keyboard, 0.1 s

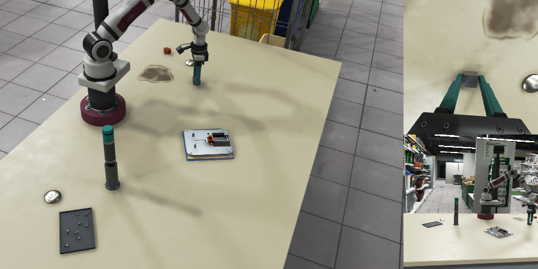R 49 1044 1615, 0 100 0, -18 0 98, 40. Camera 1820, 4 64 77, 100 -7 0

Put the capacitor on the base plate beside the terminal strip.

> f1 x40
